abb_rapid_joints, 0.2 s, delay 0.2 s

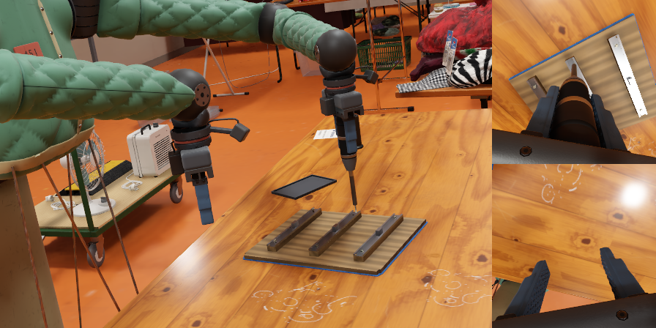R joints 94 54 -112 127 -100 74 44, 600 -212 202, 0 0 -100, 50 -87 0, 60. L joints 70 47 -80 107 75 -89 98, 743 207 184, 0 1 -100, 64 -77 -1, 35. Torso joints 758. Camera 1190 -1274 635, -41 87 -29, 91 38 -15
T_ROB_R: MoveAbsJ [94.5,53.8,-111.9,126.5,-99.7,73.8,43.6], vmax, fine, tool0;
T_ROB_R: g_MoveTo 59.8;
T_ROB_L: MoveAbsJ [69.7,47.2,-80.0,106.9,75.0,-89.0,98.4], vmax, fine, tool0;
T_ROB_L: g_MoveTo 35.0;
Set_torso [757.5];

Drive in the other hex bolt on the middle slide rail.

T_ROB_L: MoveAbsJ [69.8,47.1,-79.9,106.9,75.3,-89.2,98.4], vmax, fine, tool0;
T_ROB_L: g_MoveTo 25.2;
